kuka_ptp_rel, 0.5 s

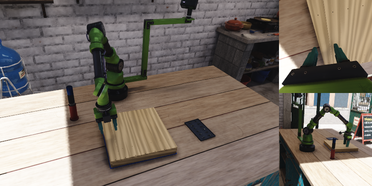R joints 47 31 30 101 -28 62 -25, 396 -152 86, 1 11 -99, 10 99 11, 54. Camera 1088 -319 751, -76 35 -55, 39 92 5

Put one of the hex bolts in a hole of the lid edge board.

PTP_REL {A1 -0.05, A2 -0.60, A3 0.25, A4 -0.20, A5 0.48, A6 0.90, A7 0.06}
